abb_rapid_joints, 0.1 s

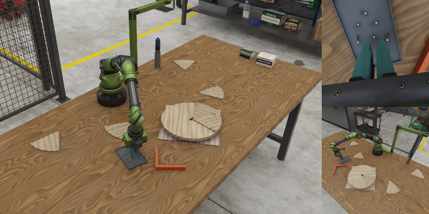R joints 22 57 -17 58 -16 93 -42, 446 -271 49, -19 9 -98, 39 92 1, 11. Camera 1272 -1065 1079, -53 63 -57, 76 65 2
MoveAbsJ [22.4,57.2,-17.0,58.5,-15.7,93.3,-42.2], vmax, fine, tool0;
g_MoveTo 11.3;

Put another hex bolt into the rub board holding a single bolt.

MoveAbsJ [22.3,56.4,-16.9,61.1,-14.9,91.0,-41.6], vmax, fine, tool0;
